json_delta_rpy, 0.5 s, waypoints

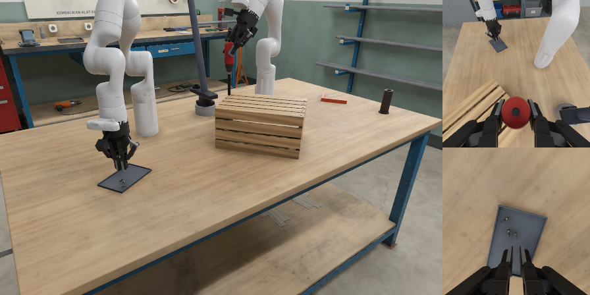R 365 -543 59, 0 0 -100, -72 -70 0, 11. L 260 -49 341, -5 -58 -81, -100 9 0, 37. Camera 1245 -787 534, -73 52 -44, 58 82 0

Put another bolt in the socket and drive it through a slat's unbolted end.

{"left": {"position": {"x": 0.5, "y": 0.8, "z": -5.2}, "rotation": {"roll": 0.1, "pitch": -0.3, "yaw": -0.1}, "grip": 0.32}}
